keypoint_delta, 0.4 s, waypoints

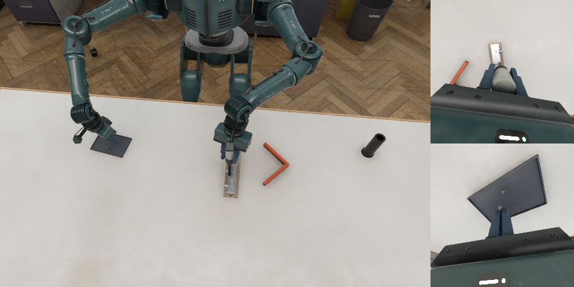R -451 996 631, 16 98 12, -83 7 55, 3. L 21 861 464, -11 97 -24, -91 0 42, 32. Base. Camera 1035, -3 86 52, 100 3 0

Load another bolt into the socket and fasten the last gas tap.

R534494505540487489546494477 L500507500529499487471499514
